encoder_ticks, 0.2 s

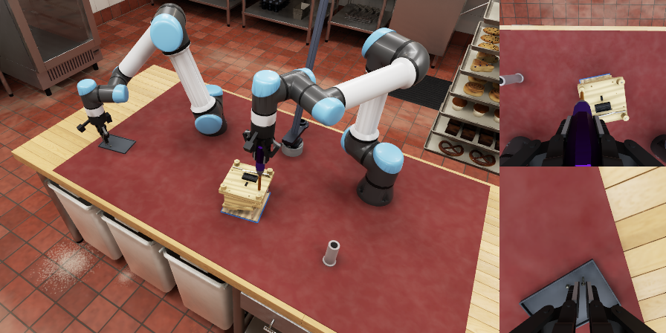R joints -57 18 119 136 90 -37, 443 -762 44, -1 1 -100, -35 -94 -1, 9. L joints 27 1 91 91 89 27, 439 68 336, -1 -2 -100, 0 -100 2, 30. Camera 1221 484 1143, -62 -36 -70, -52 86 2
1397,2248,3401,3600,3071,1630,9,2359,2059,3079,3089,3060,2359,30

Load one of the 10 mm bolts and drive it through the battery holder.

1397,2247,3401,3600,3071,1630,10,2359,2059,3074,3083,3060,2359,20
